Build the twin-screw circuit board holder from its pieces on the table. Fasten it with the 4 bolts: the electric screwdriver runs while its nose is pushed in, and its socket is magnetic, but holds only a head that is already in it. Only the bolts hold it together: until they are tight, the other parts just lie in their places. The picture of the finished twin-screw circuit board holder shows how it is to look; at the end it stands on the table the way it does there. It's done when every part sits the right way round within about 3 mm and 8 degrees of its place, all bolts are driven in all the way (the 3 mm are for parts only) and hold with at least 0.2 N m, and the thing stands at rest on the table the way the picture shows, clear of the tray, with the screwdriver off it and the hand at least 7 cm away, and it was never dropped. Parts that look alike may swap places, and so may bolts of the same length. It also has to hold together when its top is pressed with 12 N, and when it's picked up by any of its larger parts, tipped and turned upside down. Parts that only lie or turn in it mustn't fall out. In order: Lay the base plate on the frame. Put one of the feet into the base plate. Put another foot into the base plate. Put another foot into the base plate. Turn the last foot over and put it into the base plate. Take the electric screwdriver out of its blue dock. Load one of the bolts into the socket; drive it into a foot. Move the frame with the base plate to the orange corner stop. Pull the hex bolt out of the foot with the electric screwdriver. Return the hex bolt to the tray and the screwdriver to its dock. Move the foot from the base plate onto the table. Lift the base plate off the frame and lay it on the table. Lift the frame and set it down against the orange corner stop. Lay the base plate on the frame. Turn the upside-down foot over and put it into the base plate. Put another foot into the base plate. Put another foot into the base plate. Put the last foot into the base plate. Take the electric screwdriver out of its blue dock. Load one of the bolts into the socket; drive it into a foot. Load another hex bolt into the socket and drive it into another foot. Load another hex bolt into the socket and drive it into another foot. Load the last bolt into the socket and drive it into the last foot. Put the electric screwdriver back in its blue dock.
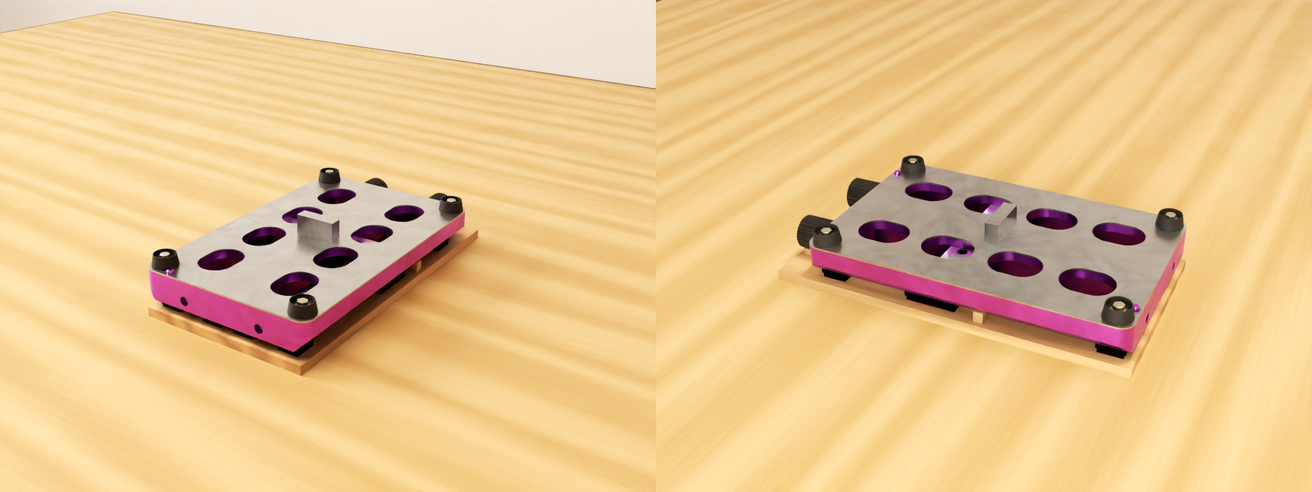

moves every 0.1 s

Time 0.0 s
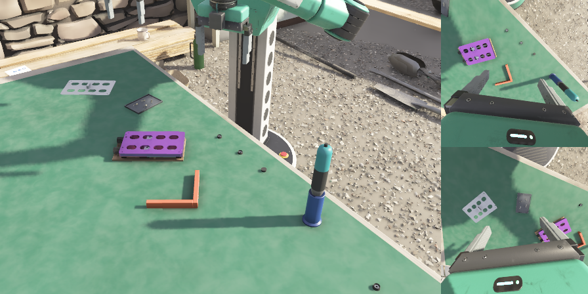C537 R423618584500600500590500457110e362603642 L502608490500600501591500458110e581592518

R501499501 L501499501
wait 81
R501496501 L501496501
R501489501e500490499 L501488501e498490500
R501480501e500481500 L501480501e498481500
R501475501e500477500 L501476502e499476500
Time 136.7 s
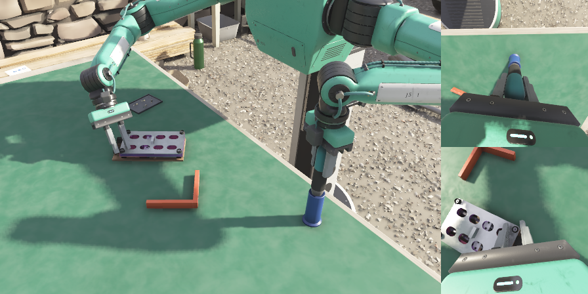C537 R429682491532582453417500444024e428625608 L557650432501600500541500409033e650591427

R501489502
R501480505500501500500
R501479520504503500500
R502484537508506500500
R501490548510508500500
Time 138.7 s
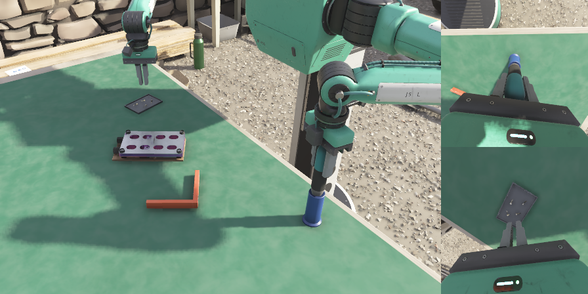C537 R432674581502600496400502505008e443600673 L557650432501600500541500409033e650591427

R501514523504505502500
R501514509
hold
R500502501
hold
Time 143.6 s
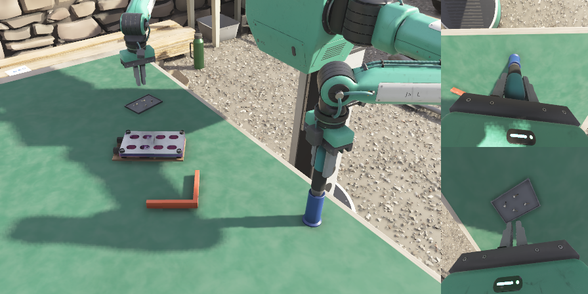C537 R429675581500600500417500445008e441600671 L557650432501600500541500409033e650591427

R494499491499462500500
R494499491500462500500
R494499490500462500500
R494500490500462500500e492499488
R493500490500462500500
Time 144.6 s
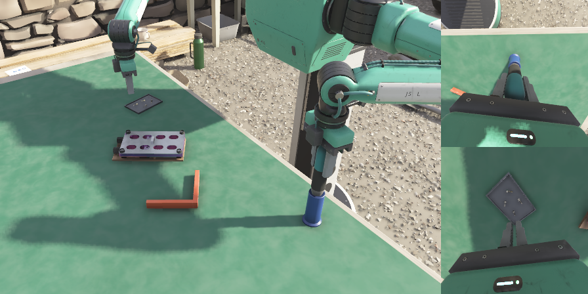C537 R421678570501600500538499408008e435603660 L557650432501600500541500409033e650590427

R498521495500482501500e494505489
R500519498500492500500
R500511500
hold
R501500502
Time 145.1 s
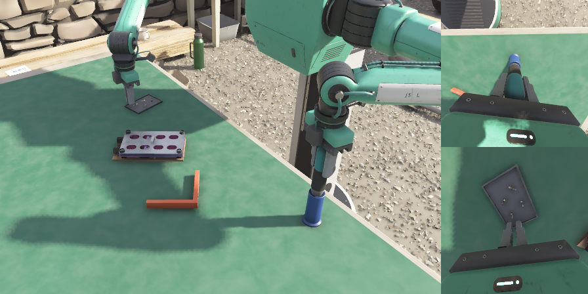C537 R421685568500600500554500416008e433605657 L557650432501600500541500409033e650592427

hold
R500500501
hold
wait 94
R502501502500499500500
R503502504500497501500
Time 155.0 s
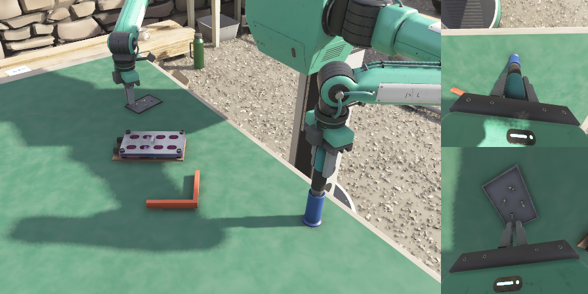C537 R421686568500600500554500416008e433605657 L557650432501600500541500409033e650592427

R504503505500496501500
R504503504499496500500
R503504503499496500500
R502504502500497500500
R501504502
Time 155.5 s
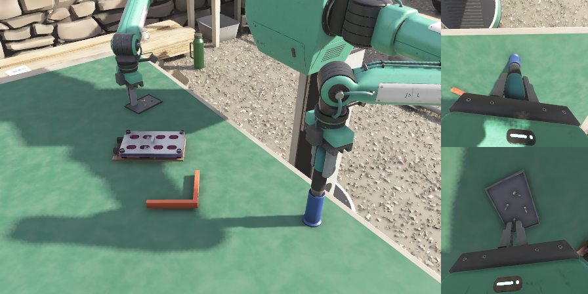C537 R422688570500600499559500420008e434605658 L557650432501600500541500409033e650592427

R500504501500499500500
R501505501
R501505501
R501504501
R500499501 L501499501500500500500
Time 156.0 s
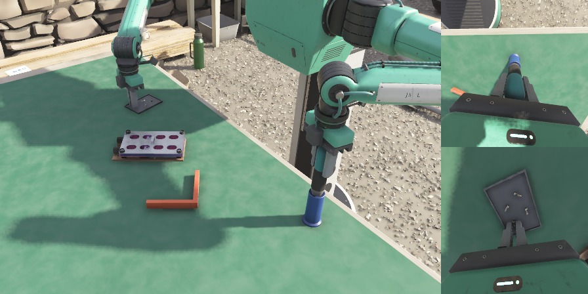C537 R422690570500600500560500420008e434606658 L557650432501600500541500409033e650592427

hold
hold
hold
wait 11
R501500501500500500492
hold
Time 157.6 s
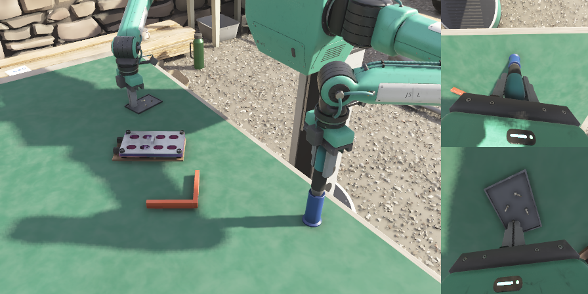C537 R422690570500600500560500420002e434606658 L557650432501600500541500409033e650592427

hold
hold
hold
hold
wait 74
R501499500
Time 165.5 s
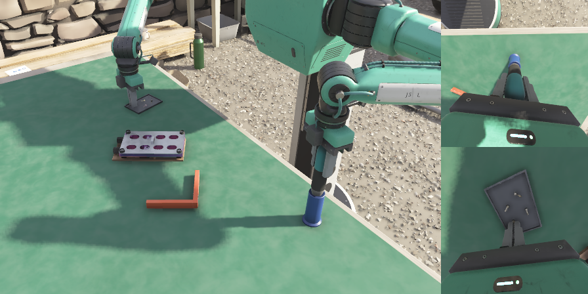C537 R422690570500600500560500420002e434606658 L557650432501600500541500409033e650592427

R501492500 L501492502
R500482500 L501482503
R501470497498504496500 L501468503
R504464492496509489500 L500458502
R506469488494515481500 L500452501
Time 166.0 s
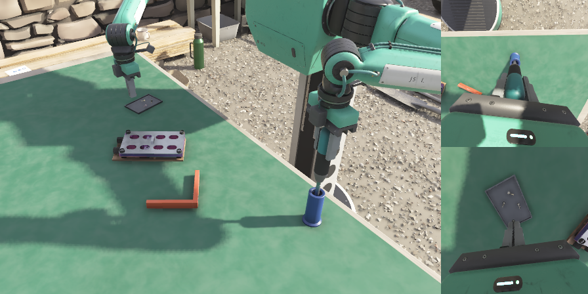C537 R424678567510599495552491415002e434603659 L558636433501600500541500409033e650591427

R506480485493520474500 L500451500
R507490484493522471500 L494455505501499500500
R508493484495521470500 L485462512501497500500
R509494484497520468500 L475475522500496500500
R510494484499519467500 L468489530500494500500
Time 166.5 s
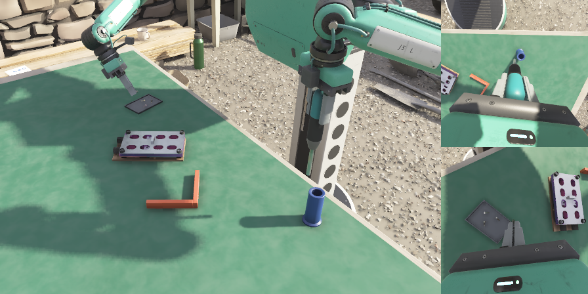C537 R427673559555580475504468405002e433607656 L550618439501600501545500411033e640587421

R510495485501517466500e495514484 L464497536500493500500e453484480
R510495484502516466500 L464499537500493501500
R512494483504514466500 L463498539500494501500
R516494483505511465500 L463500541500494500500
R519494482506508466500 L462500541500493500500
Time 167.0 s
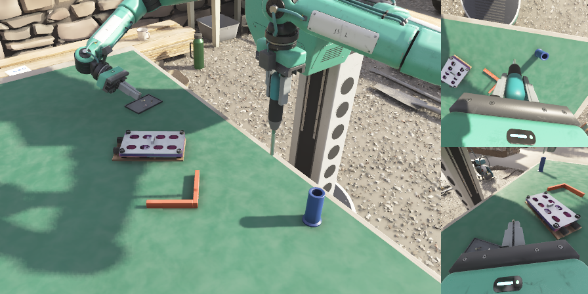C537 R434670549585537461464486408002e431616647 L530619459502600500556499417033e612579412

R522494481506506469500 L461500539500493501500e437484496
R522494484504504479500 L462499538501493501500
R519497490 L463498537500493501500
R512499495 L464497537500493500500
R506499499500500500500 L463495538500493500500
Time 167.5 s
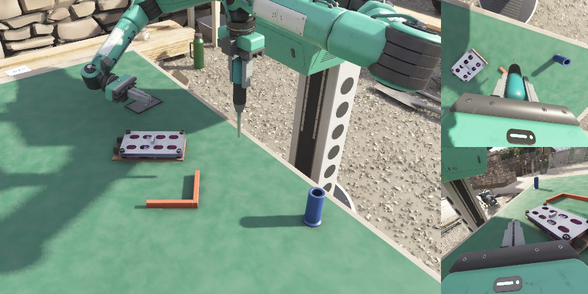C537 R442669543589517459458500409002e432623643 L510618478502600500566499425033e578572413

L463495536500493501500e444487516
L463496535500493501500
L464498535501493501500
L463499536501493501500e451492524
L462499537500493501500
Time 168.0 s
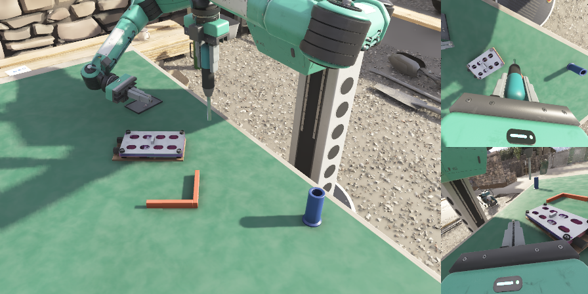C537 R442669543590517459458501409002e432623643 L489618497501600501575499434033e550566423

L463498537500494501500
L463498537500494501500
L463497537500493501500
L464497538500493500500e461495537
L465496539500493500500
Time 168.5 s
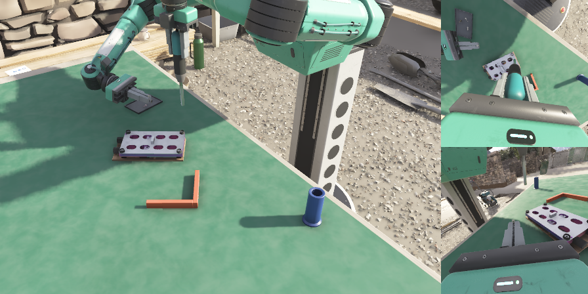C537 R442669544590517459458501409002e432623643 L470617517502600500583498444033e527563441

L465496539500493501500
L464497537500493502500
L463498536501493501500e470500542
L461498535501493501500
L463500533500494501500
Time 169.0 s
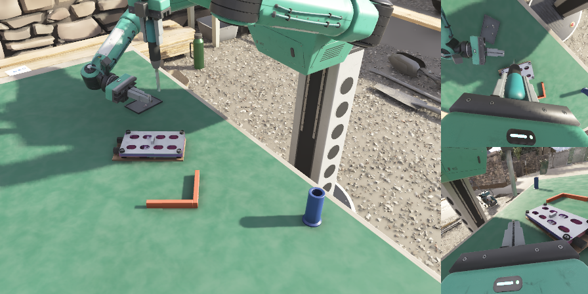C537 R442669544590517459458500409002e432623643 L449617537502600501589499454033e510562463

L468504528500495501500
L479508518500496501500
L491511507
L498508500
L501502498
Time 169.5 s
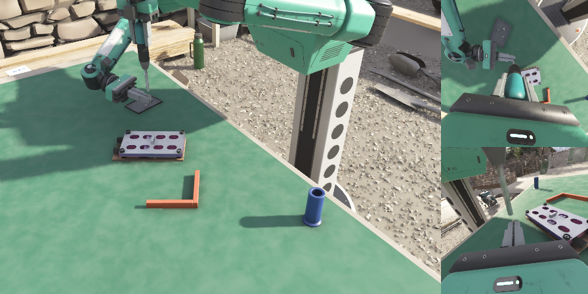C537 R442669543590517459458501409002e432623643 L441622544501600500591499458033e504566474

hold
hold
hold
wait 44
R501498500
R500496501
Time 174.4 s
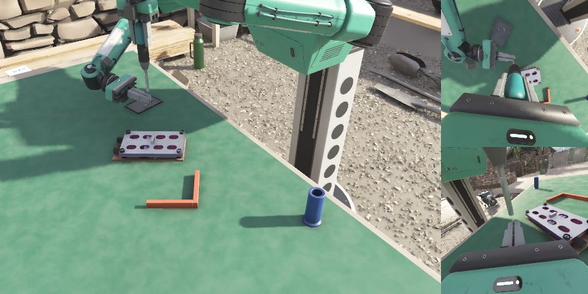C537 R442669544590517459458501409002e432623643 L441622544501600500591499458033e504566474

R499494501
R499493501
R500494501
R501493501
R502494500
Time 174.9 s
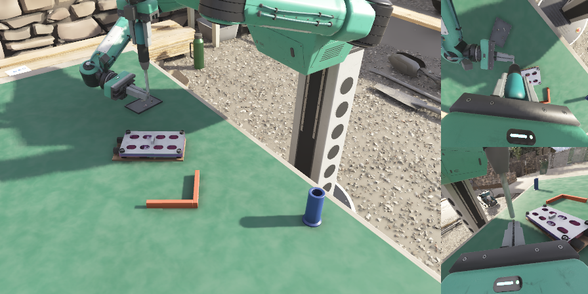C537 R441666544589517459458500409002e432622644 L441622544501600500591499458033e504566474

R502494500
R502494500
R502494500
R502499499
R501501499
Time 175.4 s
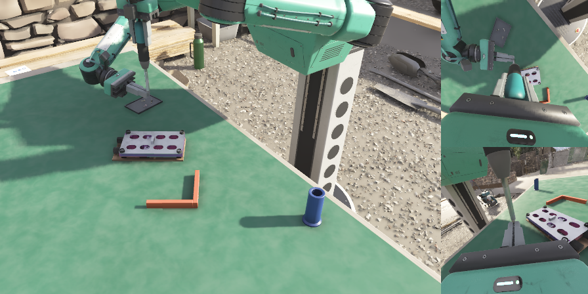C537 R442664544589517459458500409002e432621645 L442621544501600500591499458033e504566474

hold
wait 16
R502498500
hold
R502497500
hold
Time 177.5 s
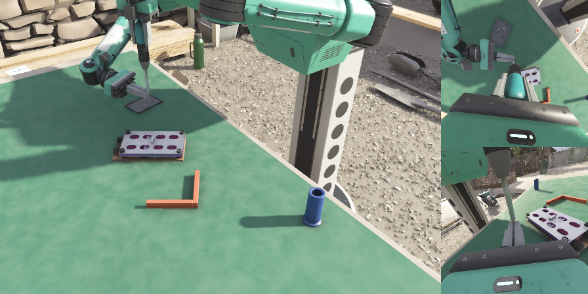C537 R442665544589517459458501409002e432621644 L442622544501600500591499458033e504566474

R503498499
R503498499
R504498499
R504498500
R503498500
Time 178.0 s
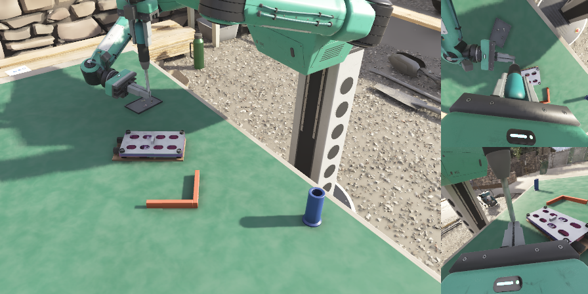C537 R443665544589517459458500409002e432621645 L442622544502600501591499458033e503566474

hold
R502498499
hold
hold
R502498500
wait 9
R501498500
R500497499
hold
hold
R501496500
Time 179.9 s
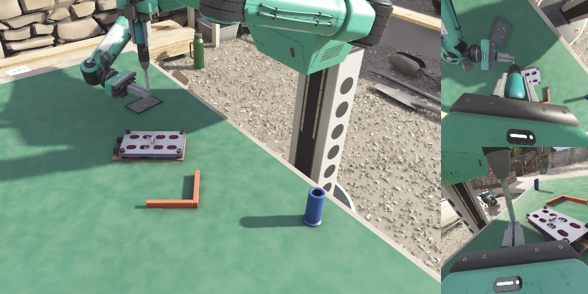C537 R442664544589517459458500409002e432621644 L441621544501600500591499458033e504566474

R501494500
R501494500
R501494500
hold
hold
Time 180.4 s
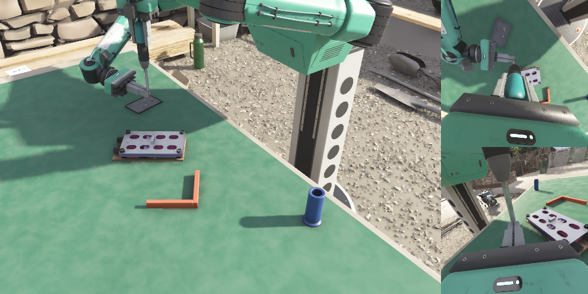C537 R442663544589518459458500409002e432621645 L441621544501600500591499459033e504566474

hold
hold
hold
hold
R502500499
R502502499
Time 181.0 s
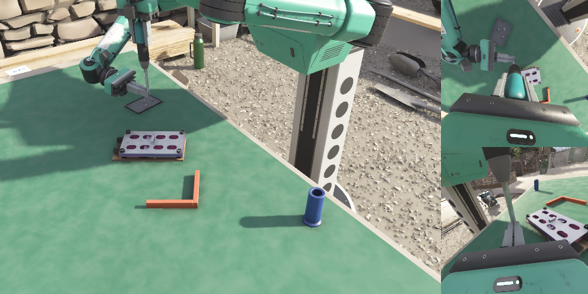C537 R442663544589517459458500409002e432621645 L441621544501600500591499458033e504566474

R502502500
hold
hold
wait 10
R502500500
hold
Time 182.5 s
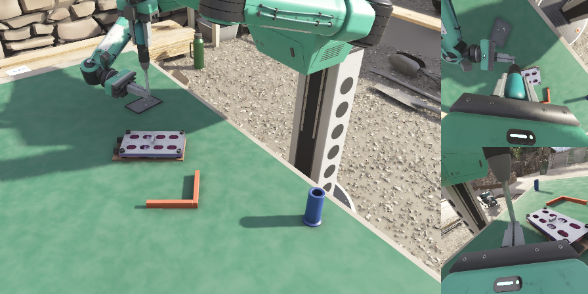C537 R442664544590517459458500409002e432622645 L442622544501600500591499458033e503566474

hold
R501500500
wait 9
R502500499500500501514
R502500499500500501512
hold
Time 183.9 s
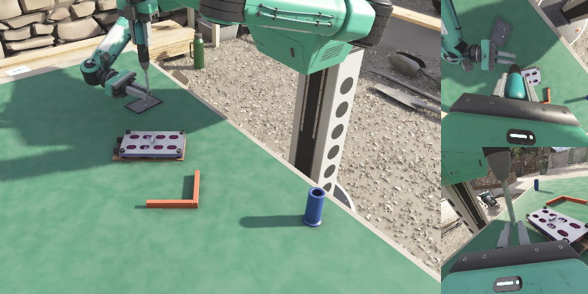C537 R442665544589517459458500409015e432622644 L441622544501600500591499458033e504566474

hold
hold
hold
hold
hold
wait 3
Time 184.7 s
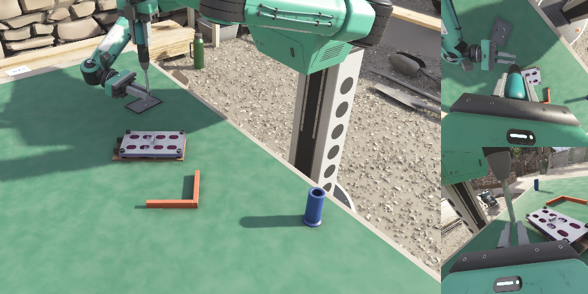C537 R442665544589517459458500409014e432622644 L441622544501600500591499458033e504566474

hold
hold
hold
hold
hold
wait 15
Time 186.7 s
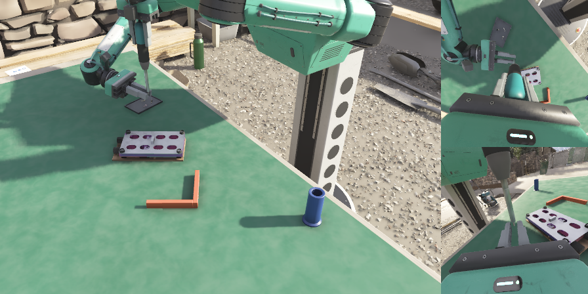C537 R442665544589517459458500409014e432622644 L441622544501600500591499458033e504566474

hold
hold
hold
hold
hold
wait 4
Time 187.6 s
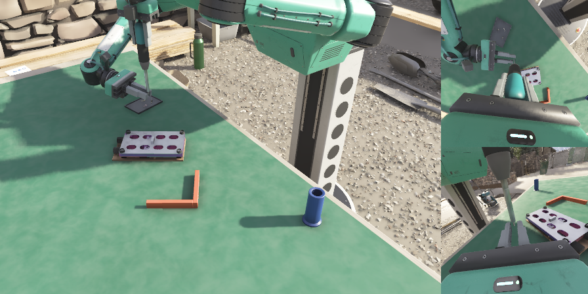C537 R442665544589517459458500409014e432622644 L441622544501600500591499458033e504566474

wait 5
R499499501 L501495499
R492499504 L500488496
R485500508499499504500 L497486489
R481502513496497514500 L490499474
R482504516493496524500 L483514461
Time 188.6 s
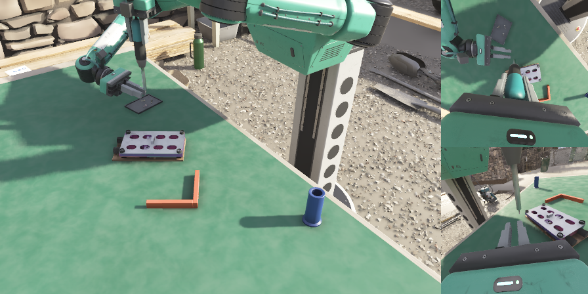C537 R436665547588524460460494409014e432620645 L439619539501600500591499458033e505566472

R488505516492493529500e500481514 L480523456
R494505514492491532500 L481523459
R497505512493488532500 L485524465
R498505511494486532496 L489522472e500514494
R498505510495485531500 L494519484
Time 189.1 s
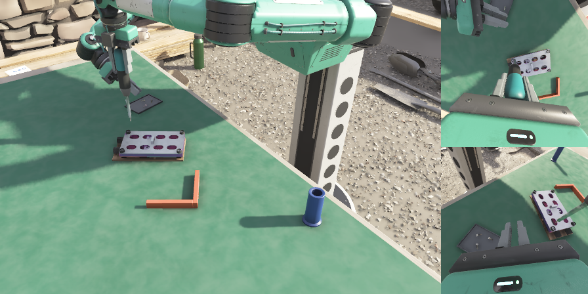C537 R432669554570564468489465407014e433611653 L429633519501600501591499458033e506575465

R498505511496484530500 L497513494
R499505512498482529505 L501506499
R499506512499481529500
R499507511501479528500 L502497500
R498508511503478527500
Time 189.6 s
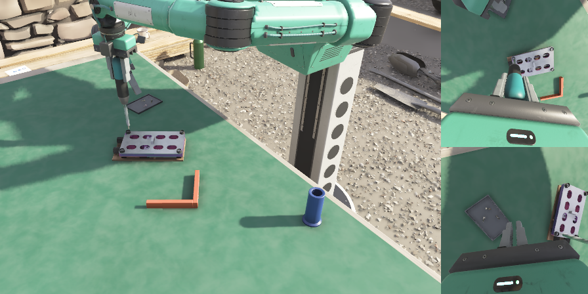C537 R430672560536592483540469414009e434606658 L429637517501600500591499458033e506577464

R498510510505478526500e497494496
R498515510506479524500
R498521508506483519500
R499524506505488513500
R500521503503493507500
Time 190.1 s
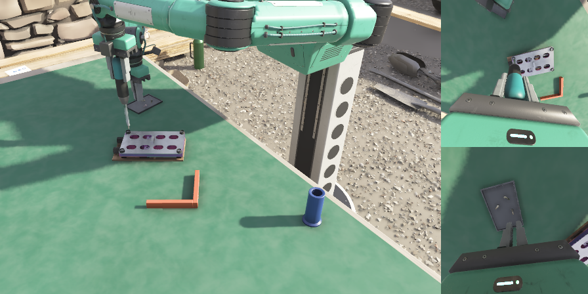C537 R429682565502600498573498431009e433606656 L428637517501600501591499458033e506577465

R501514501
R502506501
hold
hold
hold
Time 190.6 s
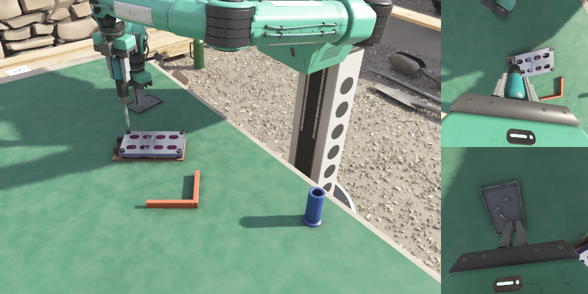C537 R429686565500600499574500433009e433607655 L428637517501600501591499458033e506577465

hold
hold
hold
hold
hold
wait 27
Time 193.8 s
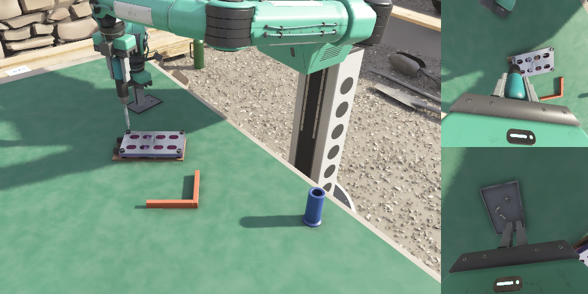C537 R429686565500600499574500433009e433607655 L428637517501600501591499458033e506577465

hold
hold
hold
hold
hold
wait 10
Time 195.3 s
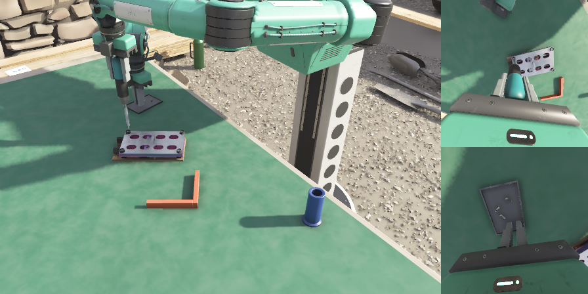C537 R429686565500600499574500433009e433607655 L428637517501600501591499458033e506577465

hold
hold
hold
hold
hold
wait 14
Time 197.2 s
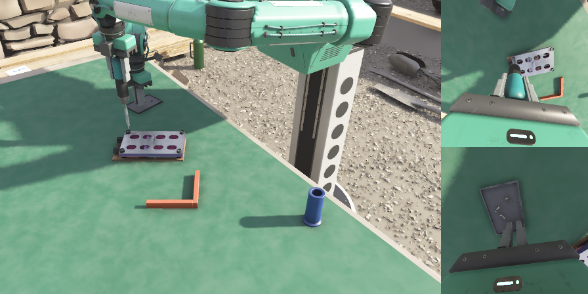C537 R429686565500600499574500433009e433607655 L428637517501600501591499458033e506577465

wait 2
R500499500500499500500
R499499501500493500500
R497499503501486500500
R496499506501480501500
R496499507500477501500
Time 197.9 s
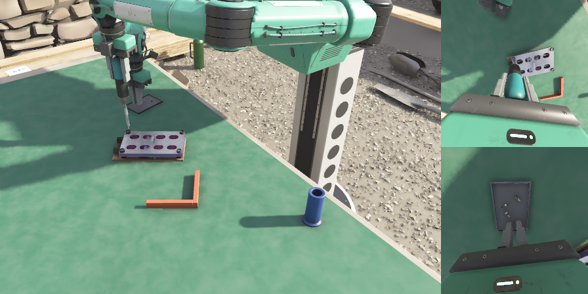C537 R427686567499600500587501451009e433607656 L428637517501600501591499458033e506577465

R498498506500480500500
R499498504500487500500
R500499502500494500500
hold
hold
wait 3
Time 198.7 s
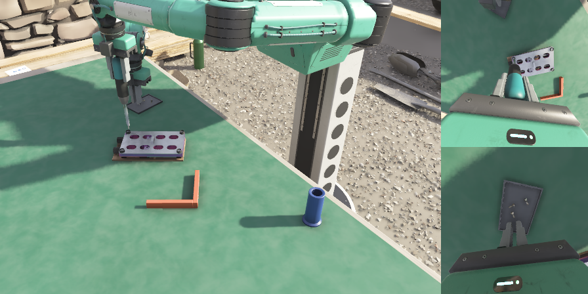C537 R426686568500600500594500467009e434606658 L428637517501600501591499458033e506577465

hold
hold
hold
hold
hold
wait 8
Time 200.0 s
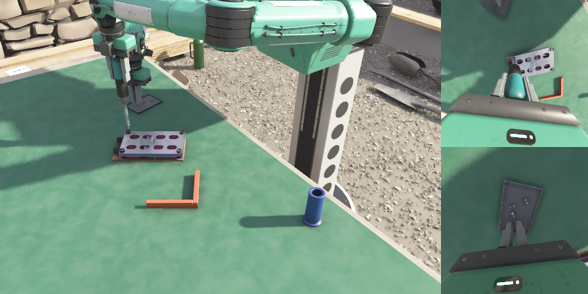C537 R426686568500600500594500467009e434606658 L428637517501600501591499458033e506577465

hold
hold
hold
hold
hold
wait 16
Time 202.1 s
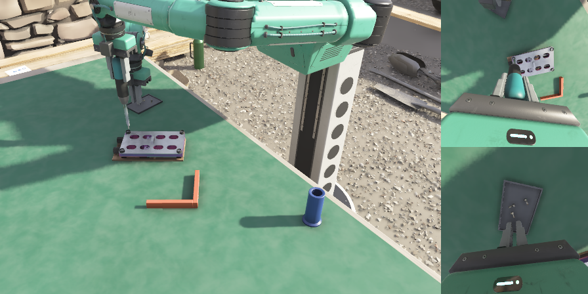C537 R426686568500600500594500467009e434606658 L428637517501600501591499458033e506577465

hold
hold
hold
hold
hold
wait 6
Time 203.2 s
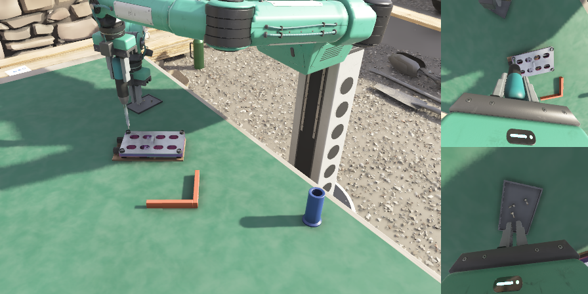C537 R426686568500600500594500467009e434606658 L428637517501600501591499458033e506577465

hold
hold
hold
hold
hold
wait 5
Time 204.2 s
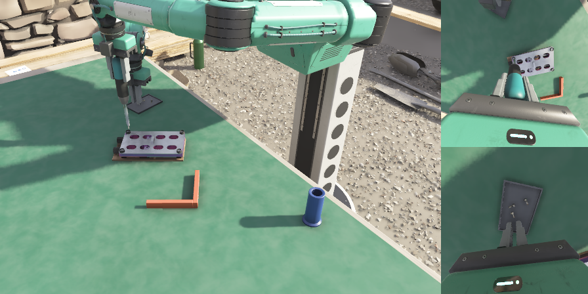C537 R426686568500600500594500467009e434606658 L428637517501600501591499458033e506577465

hold
hold
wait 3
R502499500500499500500
R502499502500496500500
R502500503501493500500
